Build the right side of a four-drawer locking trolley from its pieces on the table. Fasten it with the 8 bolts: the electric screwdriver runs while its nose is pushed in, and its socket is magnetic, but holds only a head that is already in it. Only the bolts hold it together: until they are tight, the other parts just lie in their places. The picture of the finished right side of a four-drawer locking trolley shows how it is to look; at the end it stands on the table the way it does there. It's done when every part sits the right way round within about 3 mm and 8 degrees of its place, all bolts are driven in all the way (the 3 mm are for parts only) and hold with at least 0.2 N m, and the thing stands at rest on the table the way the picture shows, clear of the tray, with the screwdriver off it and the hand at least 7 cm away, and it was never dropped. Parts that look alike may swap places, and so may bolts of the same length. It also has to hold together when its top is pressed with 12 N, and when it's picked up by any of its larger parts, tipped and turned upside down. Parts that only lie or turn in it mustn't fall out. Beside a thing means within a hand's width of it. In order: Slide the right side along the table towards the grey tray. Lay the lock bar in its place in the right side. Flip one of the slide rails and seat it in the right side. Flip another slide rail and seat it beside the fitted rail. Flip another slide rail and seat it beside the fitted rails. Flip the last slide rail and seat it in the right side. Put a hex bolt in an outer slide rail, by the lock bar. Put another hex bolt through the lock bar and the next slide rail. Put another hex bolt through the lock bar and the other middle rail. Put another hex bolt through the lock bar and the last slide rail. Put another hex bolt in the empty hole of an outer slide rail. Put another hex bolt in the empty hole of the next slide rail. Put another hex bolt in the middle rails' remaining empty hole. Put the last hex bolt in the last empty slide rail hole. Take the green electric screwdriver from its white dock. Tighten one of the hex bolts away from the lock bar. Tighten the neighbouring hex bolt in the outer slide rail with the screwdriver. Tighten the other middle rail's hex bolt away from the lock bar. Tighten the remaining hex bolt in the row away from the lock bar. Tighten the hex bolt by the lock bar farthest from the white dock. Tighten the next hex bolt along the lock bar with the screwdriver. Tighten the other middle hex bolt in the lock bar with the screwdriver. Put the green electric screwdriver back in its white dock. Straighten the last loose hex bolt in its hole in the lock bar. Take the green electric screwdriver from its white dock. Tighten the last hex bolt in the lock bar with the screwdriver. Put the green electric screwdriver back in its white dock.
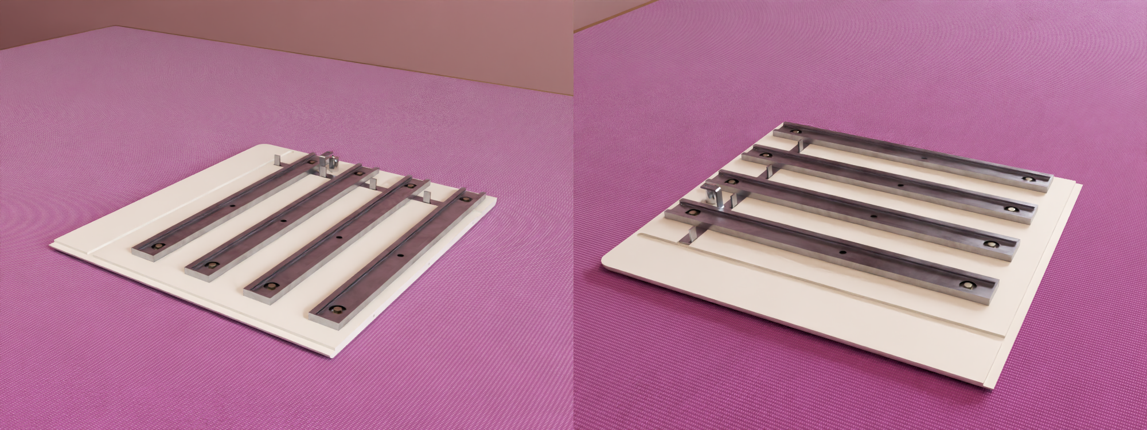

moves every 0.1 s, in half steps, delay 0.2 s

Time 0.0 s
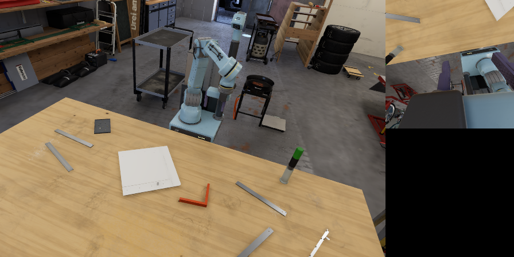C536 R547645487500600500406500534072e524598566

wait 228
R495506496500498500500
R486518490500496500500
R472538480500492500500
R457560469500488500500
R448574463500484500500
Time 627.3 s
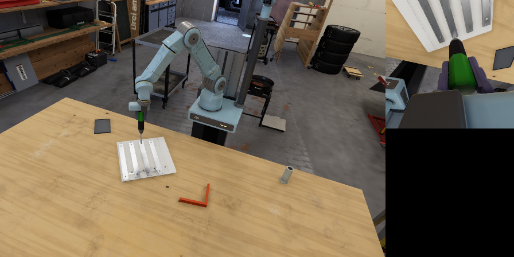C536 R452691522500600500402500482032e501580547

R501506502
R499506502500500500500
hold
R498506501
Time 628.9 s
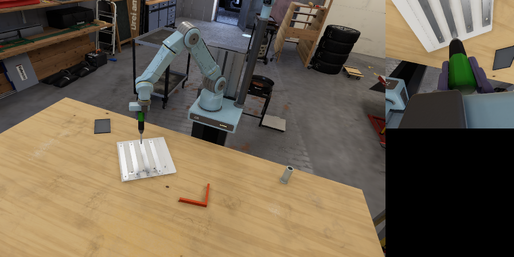C536 R453692522500600500402500482032e501580547

R500506500
hold
R500506500
hold
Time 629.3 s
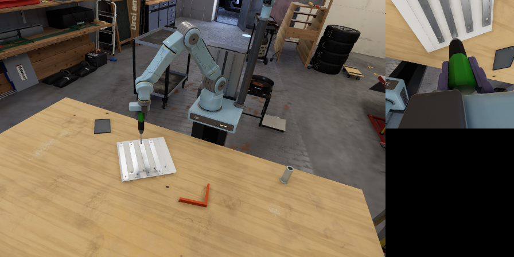C536 R453692522500600500402500482032e501580547

hold
hold
hold
hold
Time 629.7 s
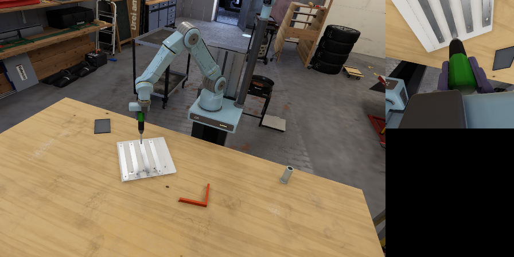C536 R453692522500600500402500482032e501580547

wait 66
R500502500
R500492500
R502480501e513492499
R508470502
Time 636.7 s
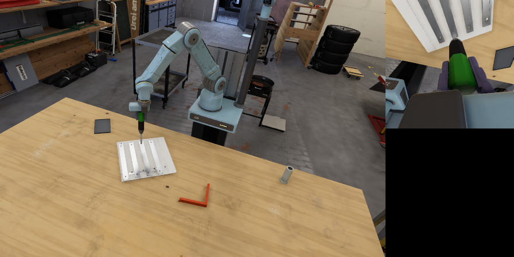C536 R453691522500600500402500482032e501579547

R517466505
R536478514
R552492521
R555500519
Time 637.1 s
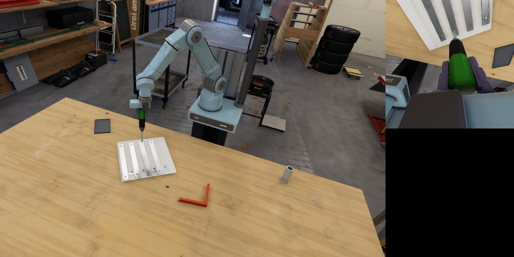C536 R455686523500600500402500482032e507575549

R542504514
R525510507
R512514503
R504510501
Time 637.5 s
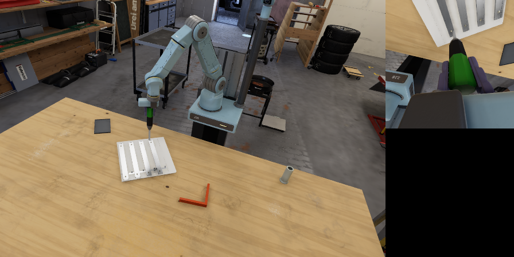C536 R465686526500600500402500482032e511572551

hold
hold
hold
hold
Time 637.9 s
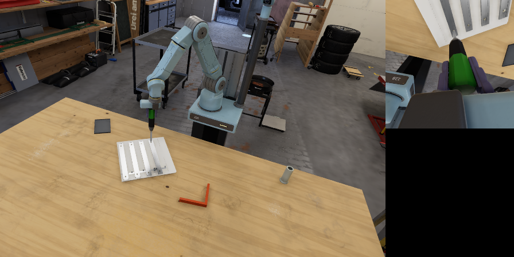C536 R466689527500600500402500482032e510573551

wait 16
R500496494504500501500
R497496481510500501500
R497498466517500499500
R497502458523500498500
R495504457525500499500
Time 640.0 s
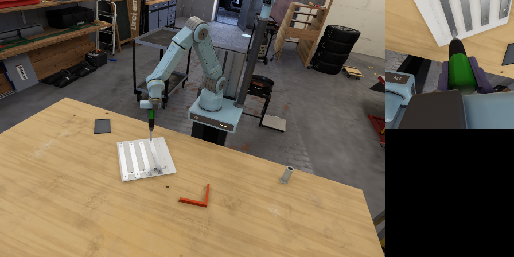C536 R466689524500600506402501482032e512575545

R497506460525500501500
R498506468518500501500
R502506480513500499500
R500506494
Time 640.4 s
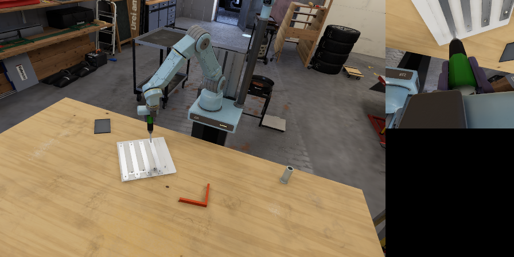C536 R465690515501597524402505483032e514583532

R500506500
R499504502
R499504502
R499506502
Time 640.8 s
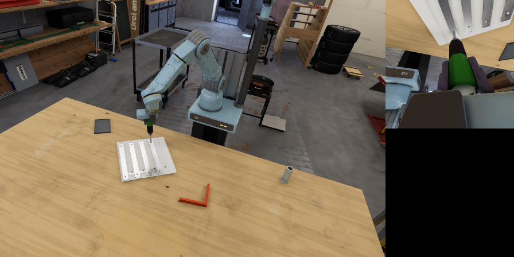C536 R465692514502596527402507483032e513584531

hold
hold
hold
hold
hold
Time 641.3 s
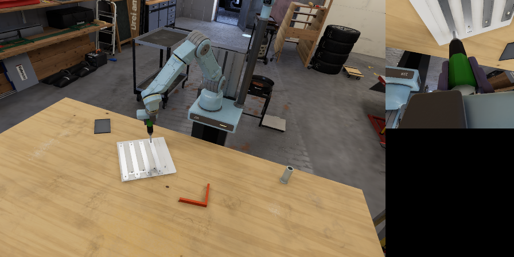C536 R465692514502596528402506483032e513584530

R499502502
R501500504498500501500
R501498511494500500500
R501496517489500501500
R502496523487500501500
R503496528483500501500
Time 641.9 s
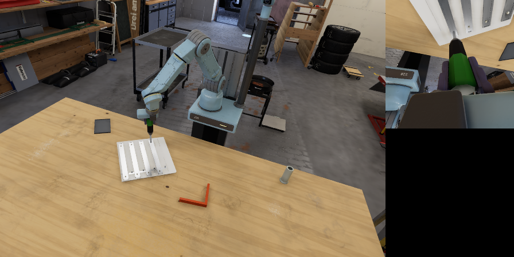C536 R466691515501597524402506483032e513582533

R502498530483500501500
R502498530484500500500
R502500530484500500500
R502500532483500501500
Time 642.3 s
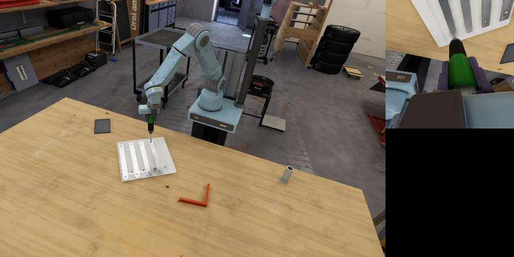C536 R466690521500599511402502482032e511576543

R500500529485500500500
R500502523490500499500
R501502511
R502502499502500501500
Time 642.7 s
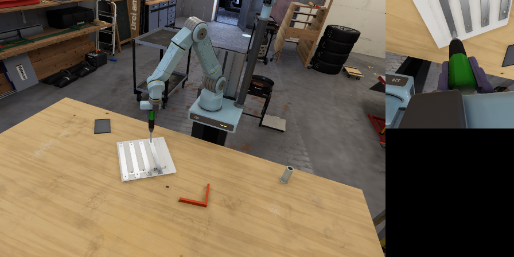C536 R466690526499600499402499482032e509573550

R502500492506500500500
hold
hold
hold
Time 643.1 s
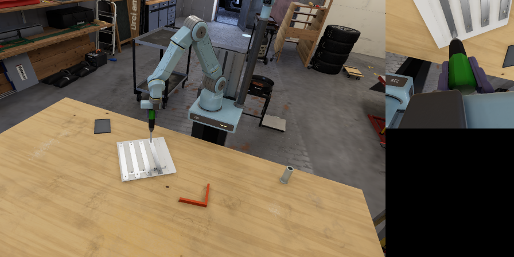C536 R467690527499600499402499482032e509573551

hold
R500502500
R500504500502500499500
R500506500
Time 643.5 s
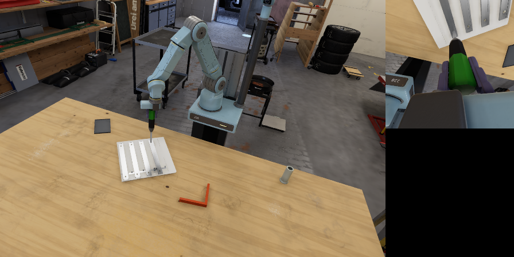C536 R466690527499600499402499482032e509573551

R500508500
R499510502
R498512499
hold
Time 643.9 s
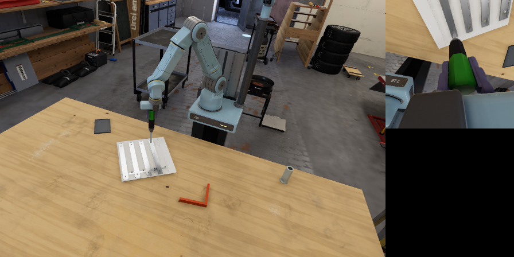C536 R466691526499600499402499482032e509573550

R500510500
hold
R501510502
hold
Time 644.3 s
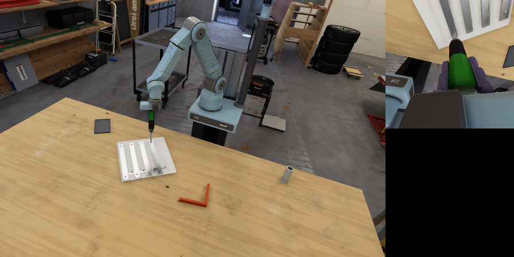C536 R466691526500600499402499482032e508574550

R499510502
R498510501
R498510499
R498510499
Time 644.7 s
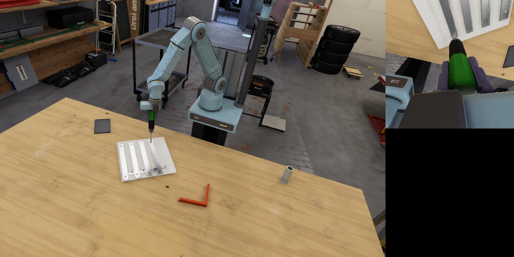C536 R466691526500600499402499482032e508574550

R499510498
R500510500
hold
hold
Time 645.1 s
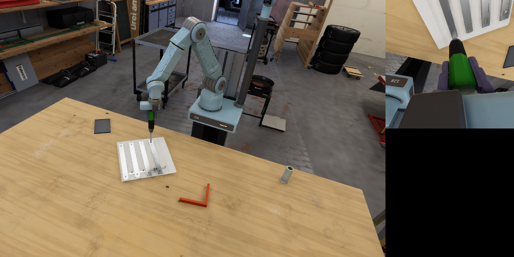C536 R466691526500600500402500482032e508574550

R499510502
hold
hold
hold
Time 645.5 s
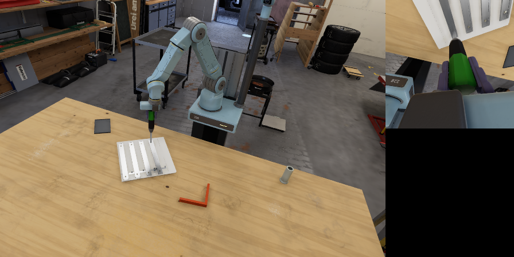C536 R466691526500600499402500482032e508574550

hold
hold
hold
R500504500
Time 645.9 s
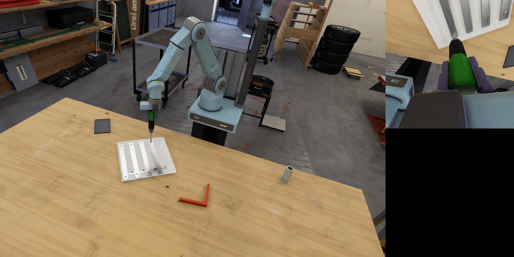C536 R466691526500600499402500482032e508574550

R499496498
R495492488507500498500
R491496479512500495500
R487498473516500494500
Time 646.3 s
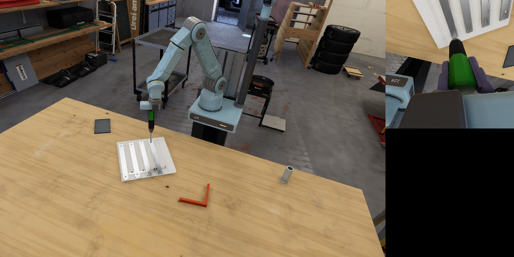C536 R466690526500600500402500482032e509574549

R487500473516500494500e500526456
R488500476514500496500
R489500478512500495500
R491500481512500495500
